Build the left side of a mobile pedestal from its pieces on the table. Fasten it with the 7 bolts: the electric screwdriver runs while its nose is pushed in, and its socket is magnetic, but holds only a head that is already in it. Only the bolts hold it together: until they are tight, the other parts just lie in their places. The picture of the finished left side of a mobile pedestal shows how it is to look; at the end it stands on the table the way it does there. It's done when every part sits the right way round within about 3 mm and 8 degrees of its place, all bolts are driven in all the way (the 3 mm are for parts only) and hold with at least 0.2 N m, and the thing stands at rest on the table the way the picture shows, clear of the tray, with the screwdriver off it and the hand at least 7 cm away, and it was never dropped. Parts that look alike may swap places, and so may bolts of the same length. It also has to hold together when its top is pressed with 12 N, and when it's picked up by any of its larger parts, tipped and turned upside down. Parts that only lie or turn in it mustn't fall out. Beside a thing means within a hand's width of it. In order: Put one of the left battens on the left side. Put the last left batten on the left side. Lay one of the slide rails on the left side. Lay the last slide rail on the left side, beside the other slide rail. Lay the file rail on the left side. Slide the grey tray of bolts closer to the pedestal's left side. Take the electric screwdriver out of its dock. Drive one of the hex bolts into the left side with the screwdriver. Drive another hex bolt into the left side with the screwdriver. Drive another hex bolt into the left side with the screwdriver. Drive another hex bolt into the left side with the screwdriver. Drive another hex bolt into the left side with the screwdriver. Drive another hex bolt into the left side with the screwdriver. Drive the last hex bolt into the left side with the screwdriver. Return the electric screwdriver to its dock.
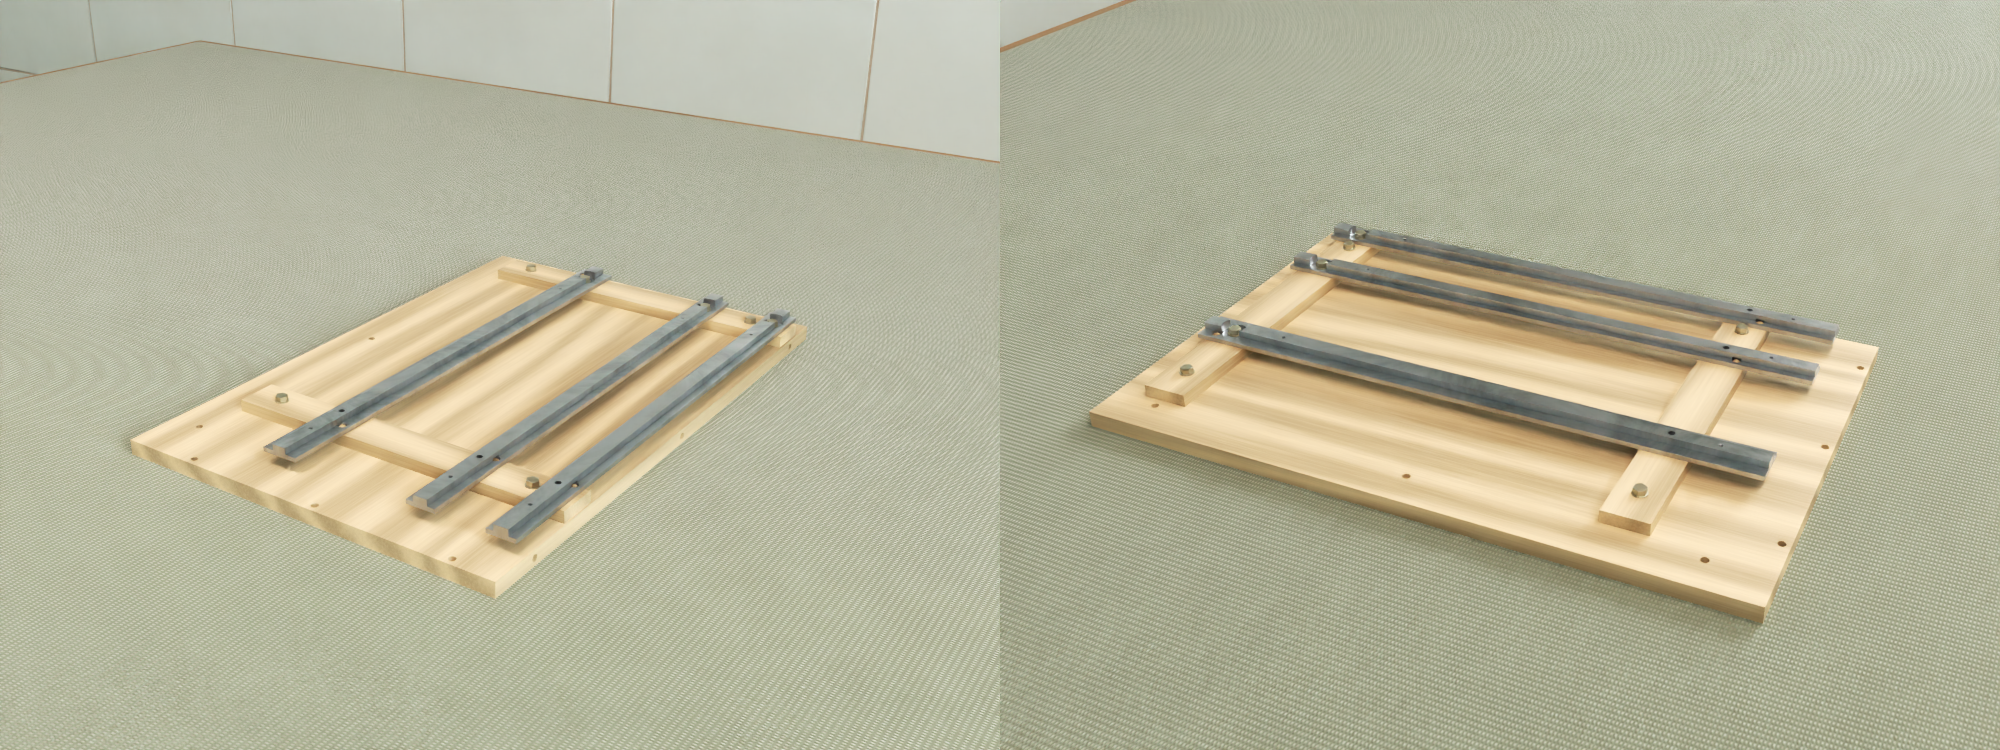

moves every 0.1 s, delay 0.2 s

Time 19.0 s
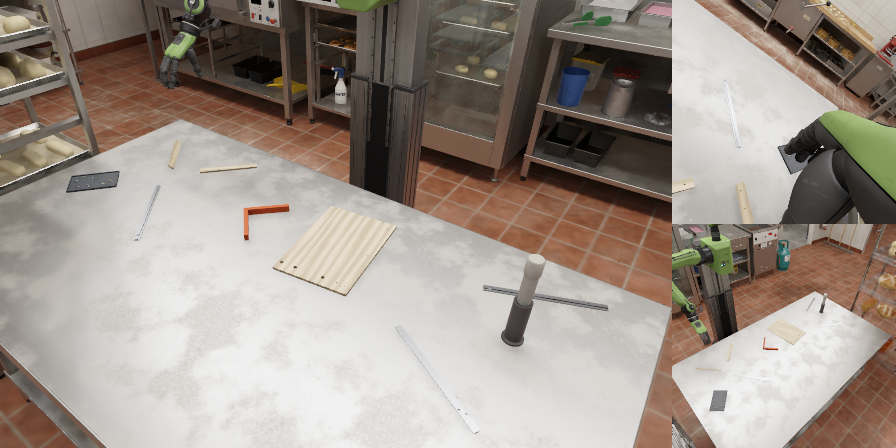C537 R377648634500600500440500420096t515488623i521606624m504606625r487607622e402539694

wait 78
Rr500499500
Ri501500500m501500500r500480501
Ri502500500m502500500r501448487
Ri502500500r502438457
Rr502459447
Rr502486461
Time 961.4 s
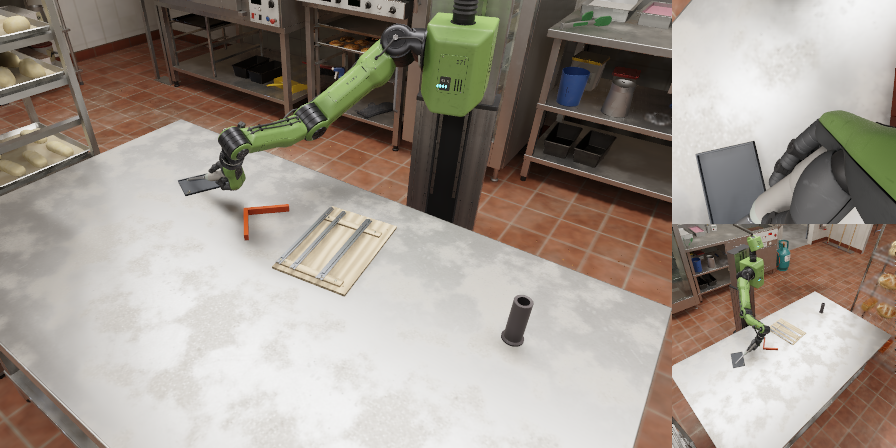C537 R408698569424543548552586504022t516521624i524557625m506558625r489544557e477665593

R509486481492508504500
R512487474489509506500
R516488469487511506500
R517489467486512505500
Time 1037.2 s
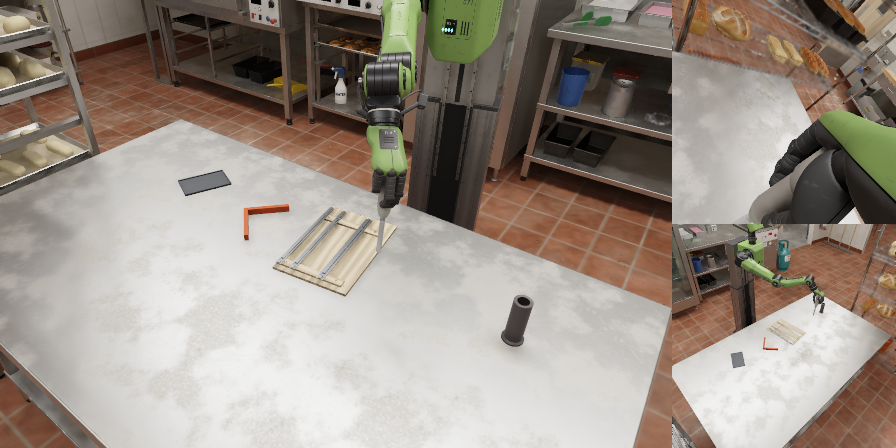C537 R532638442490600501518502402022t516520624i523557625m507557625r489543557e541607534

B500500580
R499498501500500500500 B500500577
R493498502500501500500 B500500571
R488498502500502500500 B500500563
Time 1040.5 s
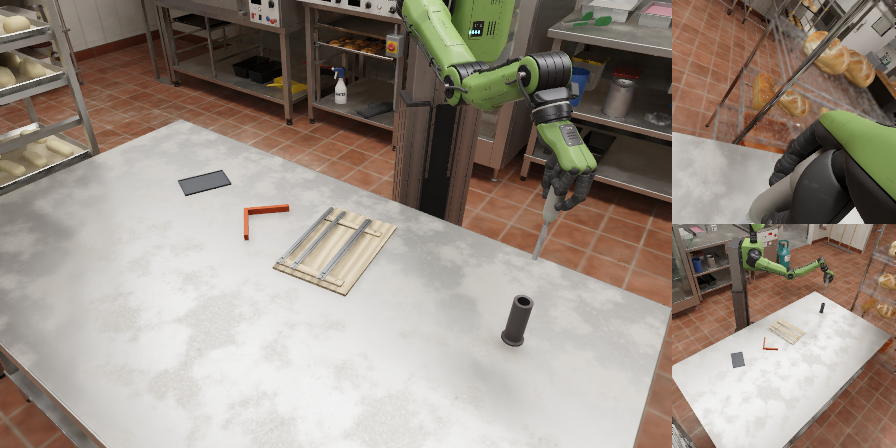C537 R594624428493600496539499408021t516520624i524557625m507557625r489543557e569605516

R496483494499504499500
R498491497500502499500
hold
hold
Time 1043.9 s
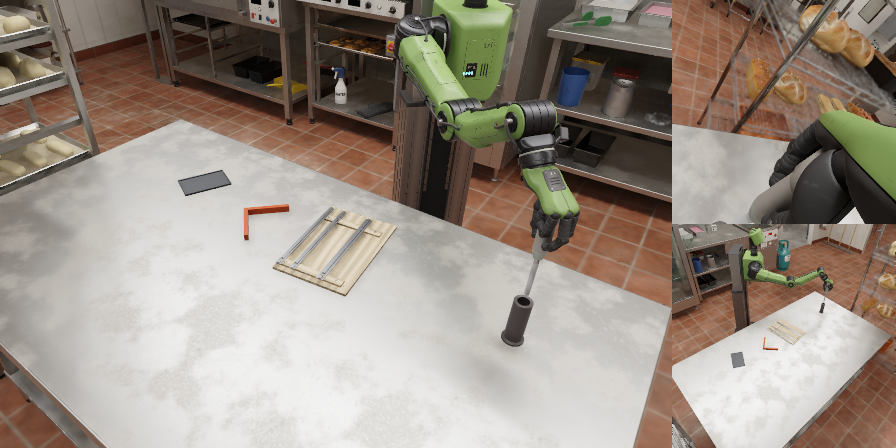C537 R592647425496600496533497406021t516520624i524557625m507557625r489543557e568628514

R501526501
R501531502
R500531501
R500529501
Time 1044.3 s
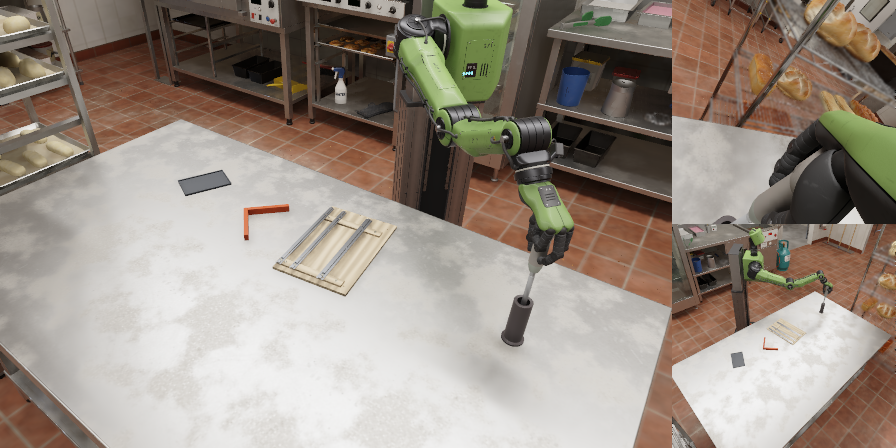C537 R592658425496600496533497406021t516520624i524557625m507557625r489543557e568634516

R499524500
R499518500t501520495i498492497
R499513500
R500507500
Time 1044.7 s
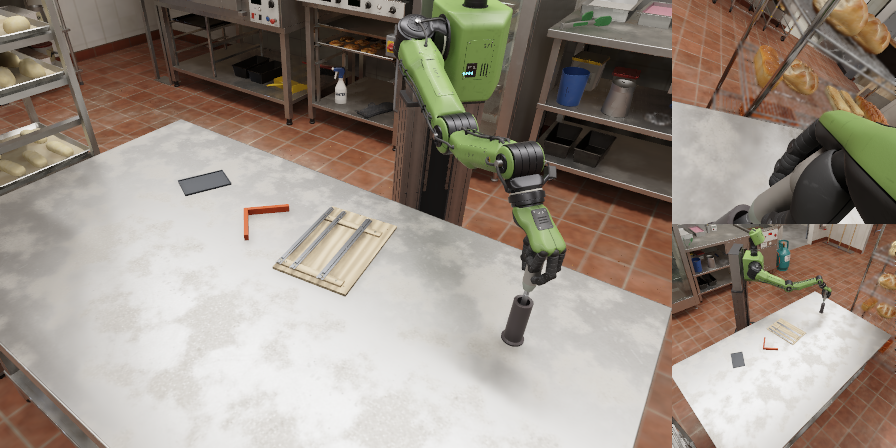C537 R592669425496600496533498406021t516520624i524557625m507557625r489543557e567639518

hold
hold
hold
hold
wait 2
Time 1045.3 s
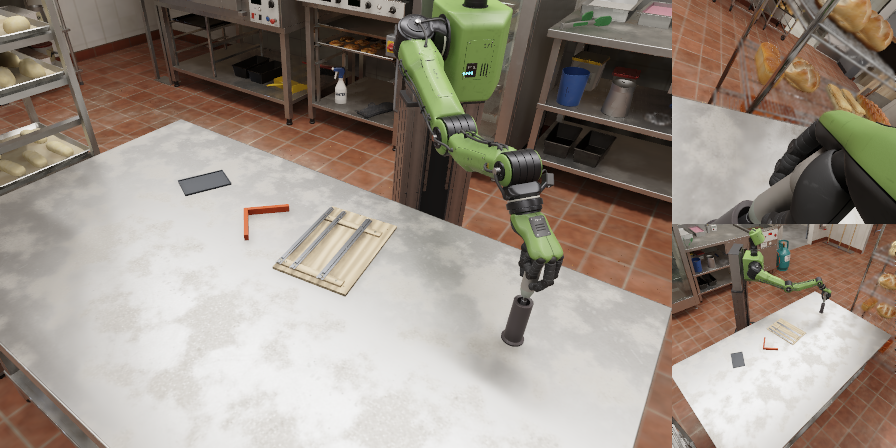C537 R592671425496600496533497406021t516520624i523557625m507557625r489543557e567639518

R500499501
hold
R500501501
R500505500
R500509499500499501500
R501509500
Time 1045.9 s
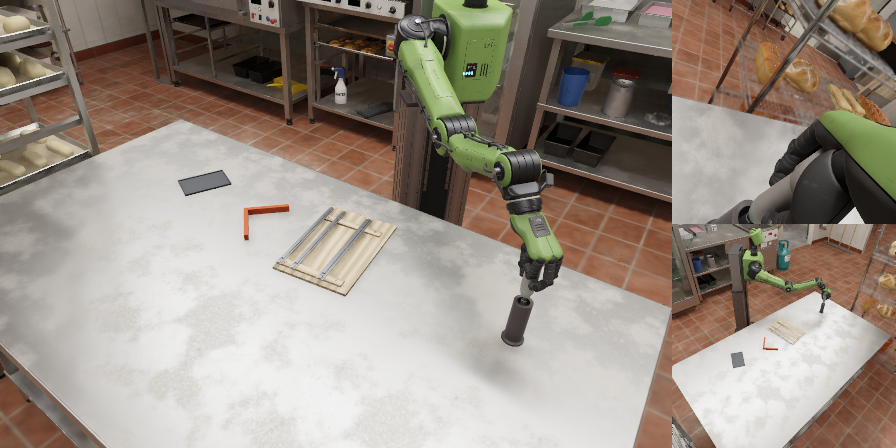C537 R592672425496600496533497406021t516520624i523557625m507557625r489543557e567640518

R501507500500500500500
R501506501
R500505500
R500505500
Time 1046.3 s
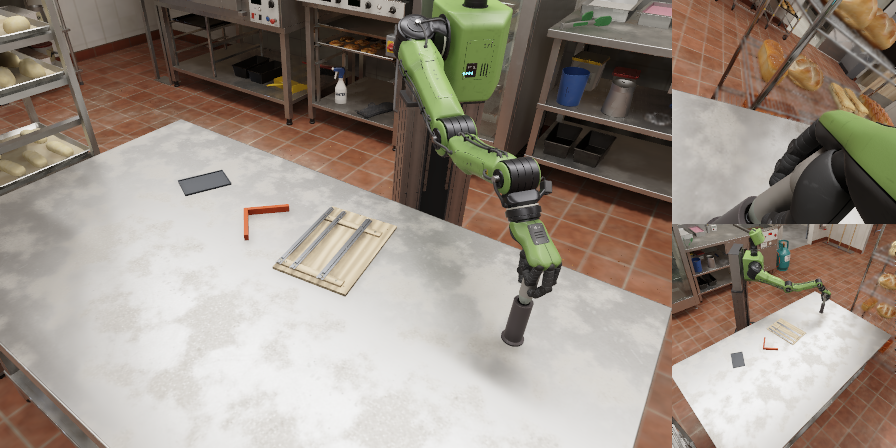C537 R592676425496600496534498406021t516520624i523557625m507557625r489543557e567640519

R500503500
hold
R500500500
hold
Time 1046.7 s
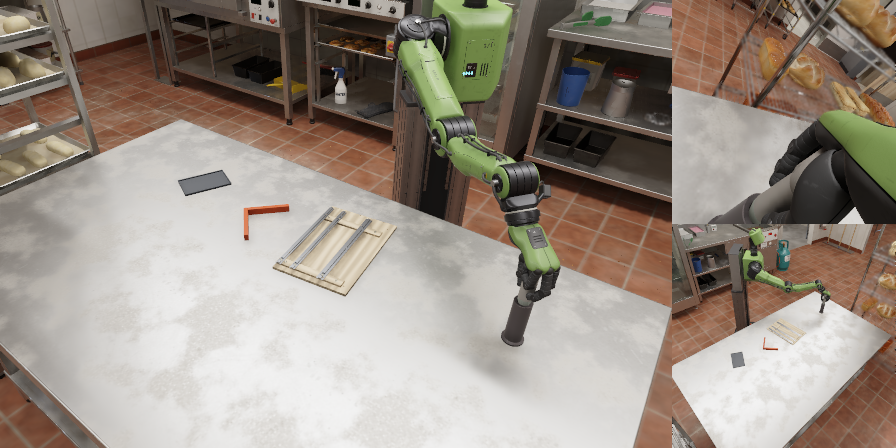C537 R592678425496600496534498406021t516520624i523557625m507557625r489543557e567641519

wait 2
R500500500t500511498i499495498m499496498
Rt500501500i500499500m500499500
Rt500499500i500501500m500501500
Rt500498500i500503500m501503500
Rt500497500i500504500m500504500
Rt500495500i500511500m500511500r500499502
Rt500487499i500519500m500521500r500500504
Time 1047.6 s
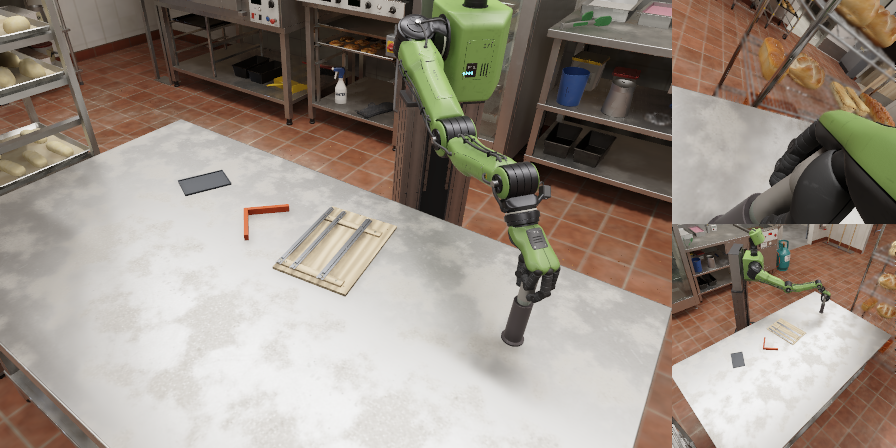C537 R592678425496600496534498406027t516517624i524559625m507559625r489543557e567641519

Rt499482499i500521500m500523500r501498507
Rt499484499i500516500r501499506
Rt499490499r501497508
Rr500499507
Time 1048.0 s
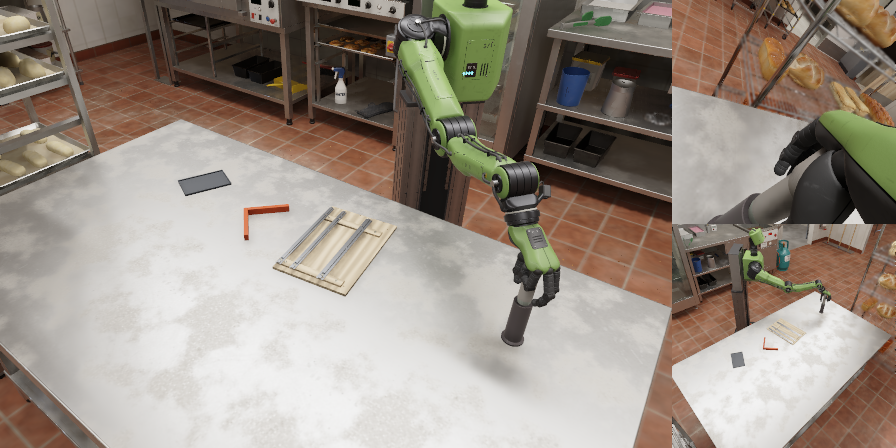C537 R592678425496600496534497406064t516501624i524580625m507582625r490542562e567641519

Rt499500500r500499506
Rt499502501
Rt500504501r500500502
Rt500504501r500500501
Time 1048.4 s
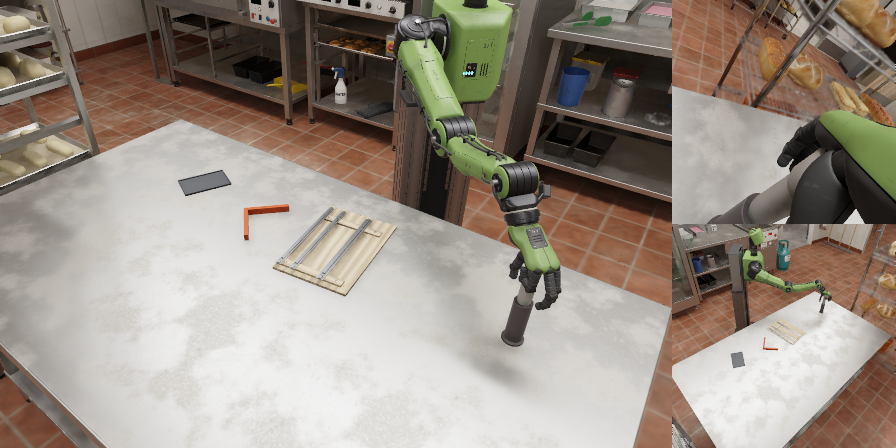C537 R592678425496600496534498406074t515496623i524585625m507585625r490540569e567641519

Rt500505500r500501500
Rt500504500r500501499
R500499500t500503500
R500494500t500502500r500500499
